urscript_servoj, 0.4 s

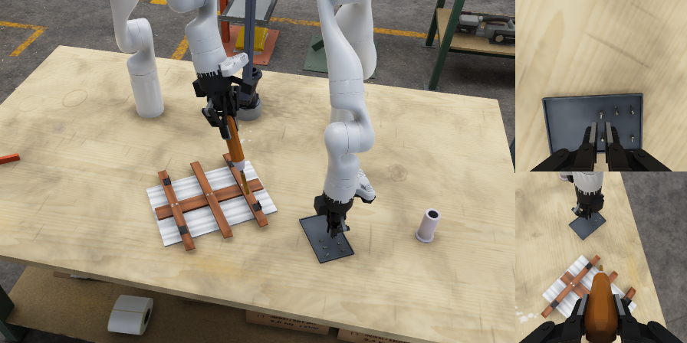R joints 34 20 -15 87 3 55 30, 434 61 302, 19 27 -94, 96 -23 13, 30. L joints 13 38 20 111 -22 35 -96, 480 339 50, 0 0 -100, 89 46 0, 9. Camera 1254 307 1014, -69 -15 -71, -21 98 0
servoj([0.5913, 0.3525, -0.2551, 1.5152, 0.0522, 0.9514, 0.5160]) # right
rq_move(164) # right
servoj([0.2251, 0.6564, 0.3558, 1.9412, -0.3763, 0.6109, -1.6711]) # left
rq_move(228) # left

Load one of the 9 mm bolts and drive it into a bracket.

servoj([0.5905, 0.3500, -0.2555, 1.5158, 0.0513, 0.9508, 0.5166]) # right
rq_move(255) # right
servoj([0.2200, 0.6727, 0.3487, 1.9450, -0.3883, 0.5915, -1.6697]) # left
rq_move(227) # left
